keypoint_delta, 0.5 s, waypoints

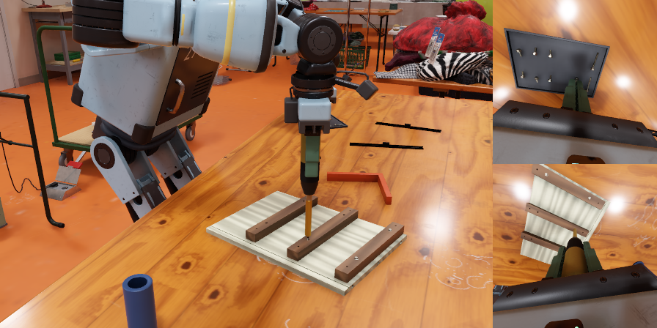R 103 299 745, 0 100 0, -7 0 -100, 32. L 244 456 1517, 0 100 0, 16 0 -99, 2. Base. Camera 471, -1 37 93, 100 2 0

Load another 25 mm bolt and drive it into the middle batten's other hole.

R501505499497499468501499532 L500500500499500505500500496 B500500500
